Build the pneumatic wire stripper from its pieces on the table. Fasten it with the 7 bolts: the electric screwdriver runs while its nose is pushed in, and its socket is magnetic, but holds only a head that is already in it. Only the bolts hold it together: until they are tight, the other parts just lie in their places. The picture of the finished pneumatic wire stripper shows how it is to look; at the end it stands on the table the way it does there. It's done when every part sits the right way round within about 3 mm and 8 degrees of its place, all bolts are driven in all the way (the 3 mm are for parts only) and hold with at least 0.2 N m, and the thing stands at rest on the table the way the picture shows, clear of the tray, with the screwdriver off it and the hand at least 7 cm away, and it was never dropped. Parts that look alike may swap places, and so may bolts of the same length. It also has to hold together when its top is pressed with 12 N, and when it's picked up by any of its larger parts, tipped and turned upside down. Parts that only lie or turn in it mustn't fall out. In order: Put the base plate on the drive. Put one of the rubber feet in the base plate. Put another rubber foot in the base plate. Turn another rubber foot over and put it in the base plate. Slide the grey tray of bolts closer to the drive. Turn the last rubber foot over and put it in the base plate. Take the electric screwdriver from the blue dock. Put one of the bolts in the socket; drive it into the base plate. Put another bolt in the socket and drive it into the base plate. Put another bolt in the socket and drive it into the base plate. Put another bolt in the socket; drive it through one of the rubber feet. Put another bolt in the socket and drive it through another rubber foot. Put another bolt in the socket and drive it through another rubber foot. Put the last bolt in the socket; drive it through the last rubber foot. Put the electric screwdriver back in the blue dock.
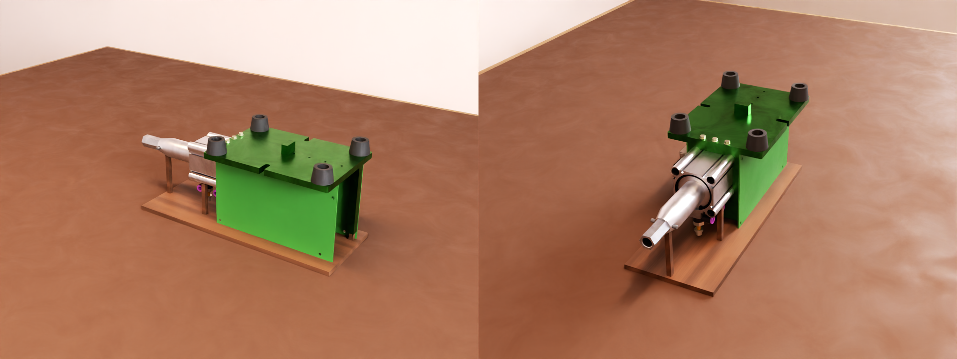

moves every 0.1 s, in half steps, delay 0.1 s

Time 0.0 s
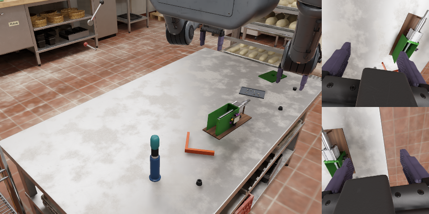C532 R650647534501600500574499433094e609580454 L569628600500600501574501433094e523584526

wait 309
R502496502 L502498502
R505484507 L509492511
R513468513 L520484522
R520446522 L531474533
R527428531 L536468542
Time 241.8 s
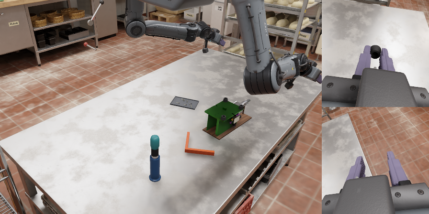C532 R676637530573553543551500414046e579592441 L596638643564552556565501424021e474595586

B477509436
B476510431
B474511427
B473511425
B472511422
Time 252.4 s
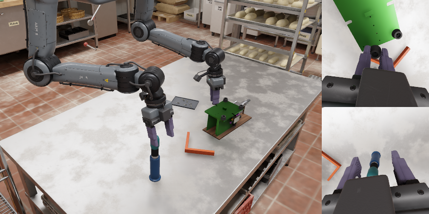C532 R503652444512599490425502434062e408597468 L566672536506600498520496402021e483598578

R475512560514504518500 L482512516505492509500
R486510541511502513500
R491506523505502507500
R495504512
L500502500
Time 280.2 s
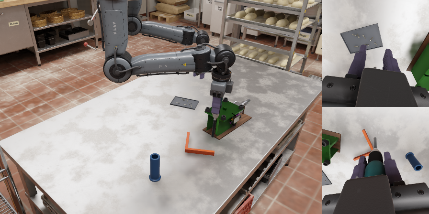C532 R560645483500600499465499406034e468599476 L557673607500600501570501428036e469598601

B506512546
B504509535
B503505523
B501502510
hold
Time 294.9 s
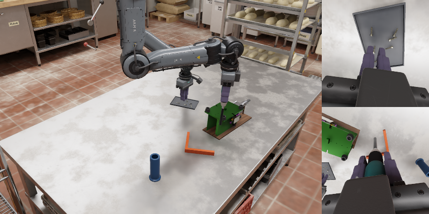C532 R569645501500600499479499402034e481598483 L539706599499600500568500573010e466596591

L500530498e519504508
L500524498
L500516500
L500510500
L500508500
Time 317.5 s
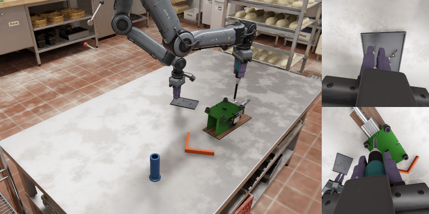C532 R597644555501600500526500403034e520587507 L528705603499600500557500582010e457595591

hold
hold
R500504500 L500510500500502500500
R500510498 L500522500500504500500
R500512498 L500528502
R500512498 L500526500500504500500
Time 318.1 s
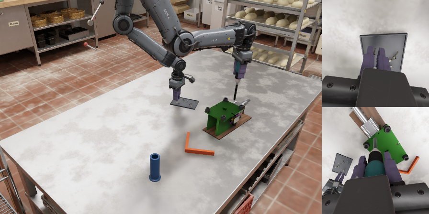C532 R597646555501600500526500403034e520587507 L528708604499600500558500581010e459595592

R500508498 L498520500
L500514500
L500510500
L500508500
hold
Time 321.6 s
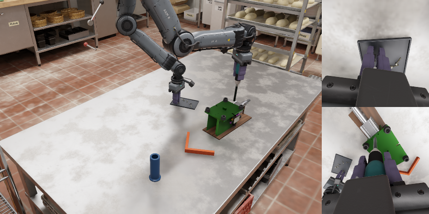C532 R597648555501600500526500403034e520587507 L528713604499600500560501580010e462596592

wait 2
R500500502
hold
R500502502
R500504500
R500506498
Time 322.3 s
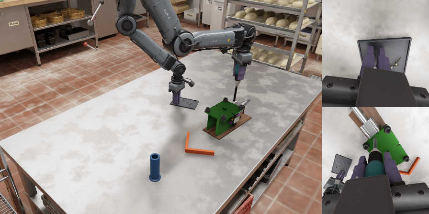C532 R597648555501600500526500403034e520587507 L528713604499600500560501580010e462596592

R500508498
R500510500
hold
hold
R498506498500500500500
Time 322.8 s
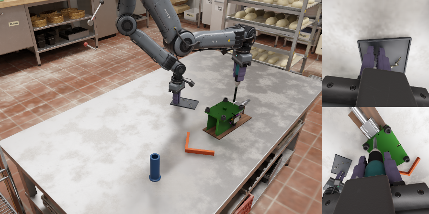C532 R597649555501600499526499403034e521587507 L528713604499600500560501580010e462596592

hold
hold
hold
R500504500
R500510500
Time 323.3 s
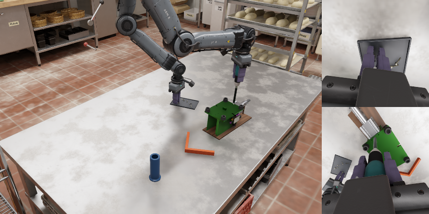C532 R597650555501600500526500403034e520587507 L528713604499600500560501580010e462596592

R498510498
R496512498
hold
hold
hold
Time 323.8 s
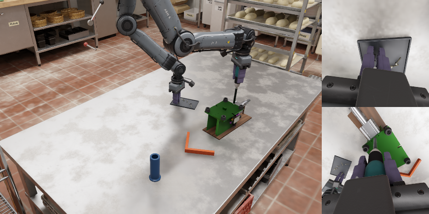C532 R597652555501600500526499403034e521587507 L528713604499600500560501580010e462596592

R494508497
R494510497
hold
hold
hold
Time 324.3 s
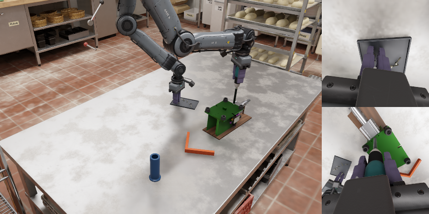C532 R597652555501600500526499403034e520587506 L528713604499600500560500580010e462596592

hold
R494510497
hold
R494510495
hold
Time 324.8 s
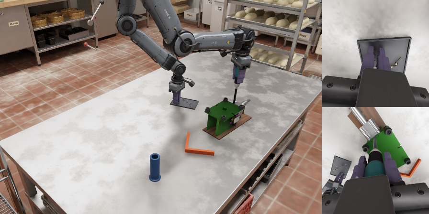C532 R597652555502600500526499403034e520587506 L528713604499600500560500580010e462596592

hold
R494510497
hold
R492510495
hold
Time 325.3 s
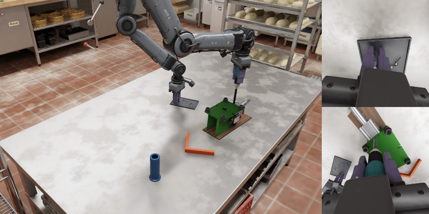C532 R597652555502600500526499403034e520587506 L528713604499600500560500580010e462596592

R494512497
R494512497
hold
hold
hold
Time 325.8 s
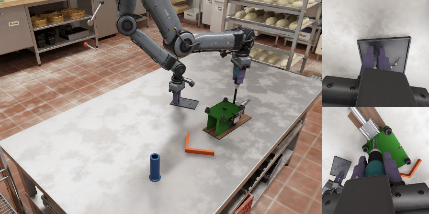C532 R597652555502600500526499403034e520588506 L528713604499600500560500580010e462596592

hold
hold
hold
hold
hold
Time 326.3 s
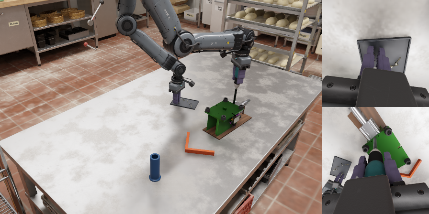C532 R597652555502600500526500403034e520588506 L528713604499600500560500580010e462596592

hold
hold
R494510495
hold
hold
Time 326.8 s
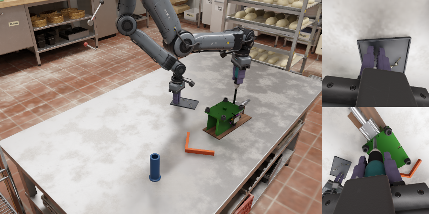C532 R597652555502600500526500403034e520588506 L528713604499600500560500580010e462596592

hold
R494510497
hold
hold
R494510495
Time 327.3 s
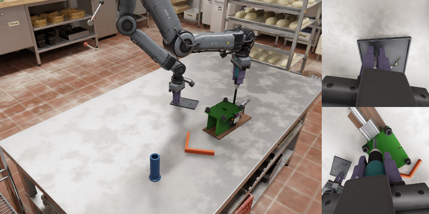C532 R597653555502600500526499403034e520588506 L528713604499600500560500580010e462596592

hold
hold
hold
hold
hold
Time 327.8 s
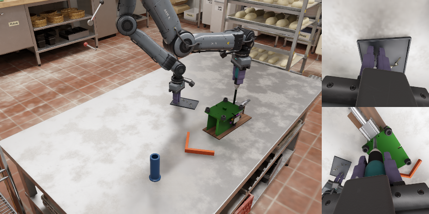C532 R597653555502600500526500403034e520588506 L528713604499600500560500580010e462596592

R494510497
hold
hold
hold
hold
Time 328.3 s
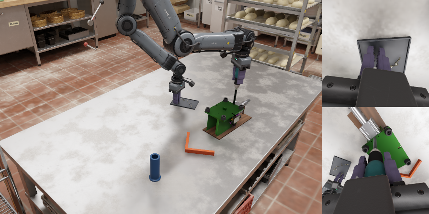C532 R597653555501600500527500404034e520587506 L528713604499600500560500580010e462596592

R494510495
hold
hold
hold
hold
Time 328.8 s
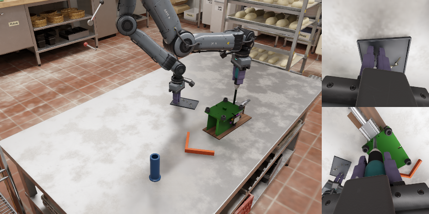C532 R597653555502600500526500403034e520587506 L528713604499600500560500580010e462596592

hold
hold
hold
Re493502509
hold
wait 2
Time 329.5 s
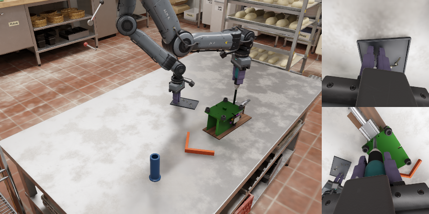C532 R597653555502600500526499403034e519588507 L528713604499600500560500580010e462596592

hold
hold
hold
hold
hold
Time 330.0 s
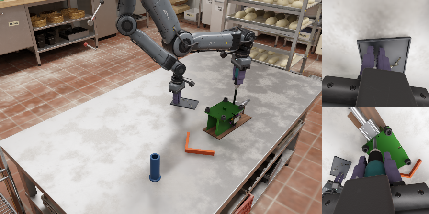C532 R597653555501600500526500403034e519588507 L528713604499600500560500580010e462596592

hold
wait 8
L498502498500500500490
hold
hold
hold
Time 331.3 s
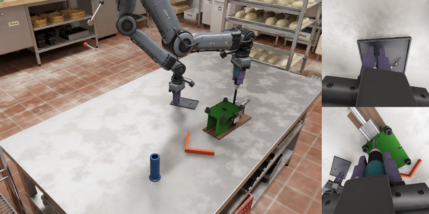C532 R597653555502600500526500403034e519588507 L528713603499600500560501580003e462596592

hold
hold
hold
hold
hold
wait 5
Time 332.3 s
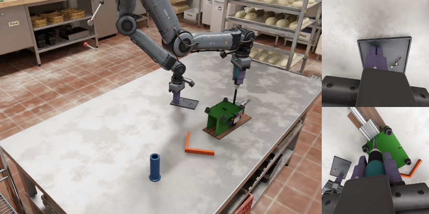C532 R597653555502600500526500403034e519588507 L528713603499600500560500580002e462596592

hold
hold
L498496500
L498480500e485498504
L502464498500504500500
L514450501500512500500
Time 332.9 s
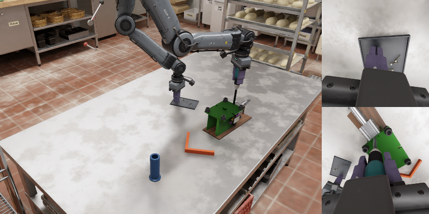C532 R597653555501600500526500403034e519588507 L528710604499600500560500580002e461596593

L534440502500526500500
L554440506500544500500
L568442507500556500500
L572442506500560502500
L560450504500552502500
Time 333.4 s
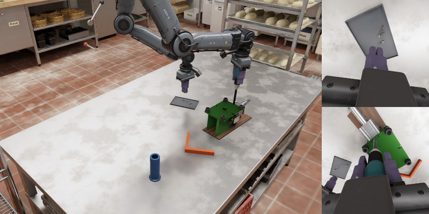C532 R597653555501600500526500403034e519588507 L544692604499600501588500547002e462597602

L530474503500526500500
Re509498491 L504494500500506500500
hold
Re513496491
L500500500
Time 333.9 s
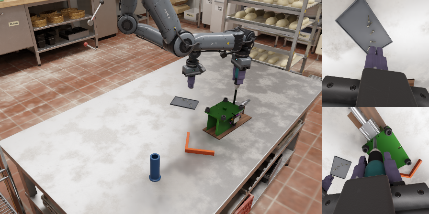C532 R597653555501600500526500403034e520587506 L548689605499600501593500537002e464598604

R494502497e511496495 L522484500500518500500
R496492498 L552460502500544500500
R500484498 L574444506500558500500
R502472500 L576442508498560502500
R502454502500500500500 L576442504498560500500
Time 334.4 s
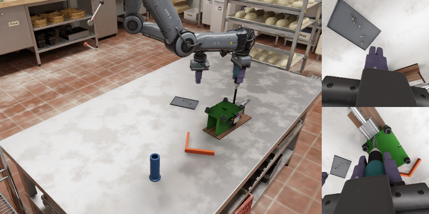C532 R596651555501600500526499403034e522587505 L560680605500600501600500504002e470598608

R497442506502498496500 L578440502500560500500
R483456524513492487500 L572442504500558500500
R471480547525484473500 L570446505500556500500
R460500558532482463500 L558454504500550502500
R456508558533480459500e446532418 L548460501500542500500
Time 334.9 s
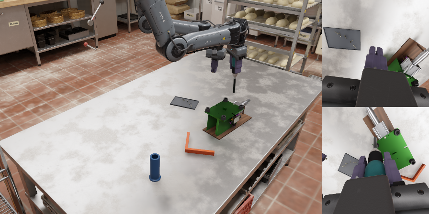C532 R592641562515598513534507406034e514591504 L580664606500600501587500450002e488598609

R456508552533480459500 L536470502500530500500
R453510545533480459500 L524480503500520500500
R452510537530482461500 L512490501500510500500
R453510527528484461500
R456510517528486461500
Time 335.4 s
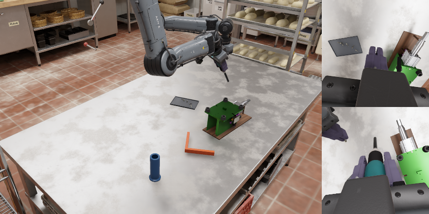C532 R580643575544578545554516418034e504596479 L587658606500600501574501433002e497596609

R455512509526488461500 L500500500500500500500
R456512501524490460500
R456514497522490460500
R455516489520492460500
R451516485520494462500
